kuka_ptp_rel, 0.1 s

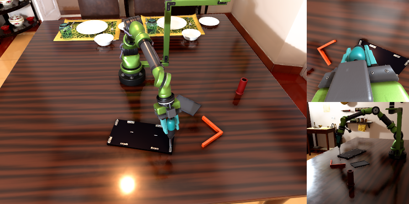R joints -7 38 11 71 -20 63 -17, 558 160 162, 27 15 -95, 29 -96 -7, 40. Camera 1111 41 865, -71 6 -70, 9 100 0

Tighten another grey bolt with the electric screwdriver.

PTP_REL {A1 -1.49, A2 -1.18, A3 -0.83, A4 2.04, A5 -0.95, A6 -2.36, A7 2.37}
GRIP(30.0)
